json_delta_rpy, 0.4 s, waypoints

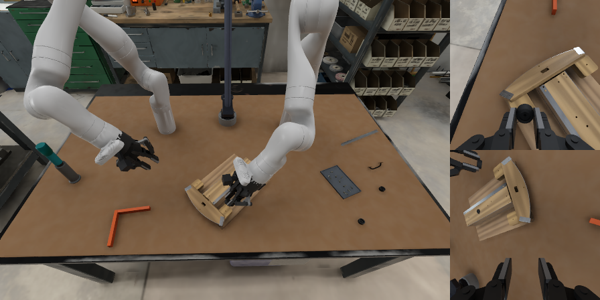R 450 -284 216, -9 50 -86, 36 -79 -50, 33. L 549 -1 132, 10 -50 -86, -98 -22 1, 21. Camera 879 -33 772, -65 1 -76, 2 100 0

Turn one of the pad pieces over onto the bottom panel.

{"right": {"position": {"x": -14.7, "y": -31.1, "z": 10.2}, "rotation": {"roll": -8.7, "pitch": -1.5, "yaw": 0.4}}, "left": {"position": {"x": 4.0, "y": -9.1, "z": -5.9}, "rotation": {"roll": 15.0, "pitch": 4.0, "yaw": 3.4}, "grip": 0.20}}
